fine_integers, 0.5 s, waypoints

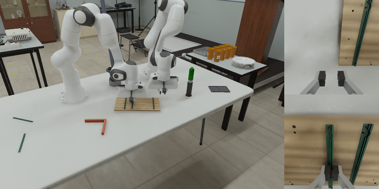R 358 -49 34, 0 1 -100, -55 -83 -1, 4. L 440 152 77, 0 -1 -100, -55 -83 0, 22. Camera 1429 -676 786, -73 48 -49, 55 83 0
35804,-4947,3395,-30010,9092,-35,352,43979,15216,7745,30023,-9086,60,2160

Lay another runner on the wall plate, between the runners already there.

35751,-5057,2814,-30013,9092,-35,367,43961,15226,7748,30026,-9086,49,2160
